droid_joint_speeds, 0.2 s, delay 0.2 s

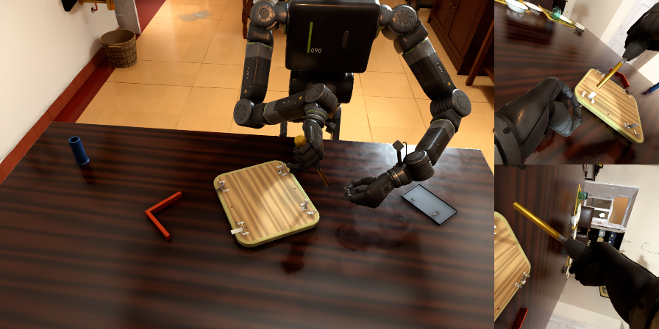R joints 40 7 -45 107 -24 -93 -14, 546 -106 229, 47 -70 -54, 85 53 6, 0, tips 16 58 117, 23 48 123, 5 41 119, -10 39 73, -21 37 70. L joints 38 38 -51 84 106 -41 10, 486 67 91, -32 -81 -49, -94 32 8, 0, tips 18 -40 106, 19 -52 108, 7 -45 64, -10 -42 57, -21 -41 52. Torso joints 308. Base. Camera 1302 -142 943, -73 -8 -68, -11 99 -1

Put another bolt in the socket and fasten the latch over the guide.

[0.00, 0.00, 0.00, 0.00, 0.00, 0.00, 0.00, 1.00, 0.000, 0.000, 0.000, 0.000, 0.000, 0.000, 0.000, 0.000, 0.000, 0.000, 0.000, 0.000, 0.000, 0.000, 0.000, -0.09, -0.15, -0.03, 0.05, -0.06, 0.39, 0.53, 1.00, 0.000, 0.000, 0.000, 0.000, 0.000, 0.000, 0.000, 0.000, 0.000, 0.000, 0.000, 0.000, 0.000, 0.000, 0.000, 0.000, 0.000, 0.000, 0.00]
